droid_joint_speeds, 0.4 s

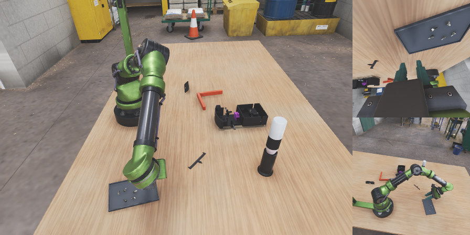R joints 52 58 -38 73 -14 124 -53, 137 -372 64, -9 62 -78, -99 -14 1, 26. Camera 260 -793 579, -7 80 -60, 100 5 -5

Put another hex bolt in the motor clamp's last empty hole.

[0.46, 0.54, -0.27, -0.67, -0.55, 0.87, -1.01, 0.72]
